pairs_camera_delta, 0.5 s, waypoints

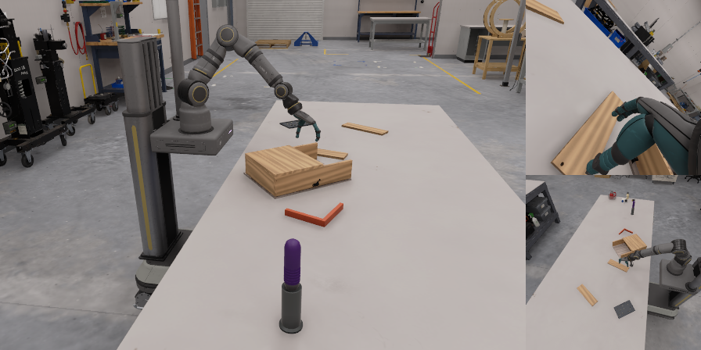R 186 -159 1731, 1 92 39, 89 17 -42, 76, tips 13 -5 104, 18 83 105, 4 84 105. Base. Camera 607, -1 -92 -40

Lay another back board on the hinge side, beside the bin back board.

position x=+14 y=+2 z=-6 rotation rx=-0.1 ry=-31.6 rz=-13.3 grip=+1 thumb thumb_x=+0 thumb_y=+0 thumb_z=+0 index index_x=+0 index_y=-1 index_z=+0
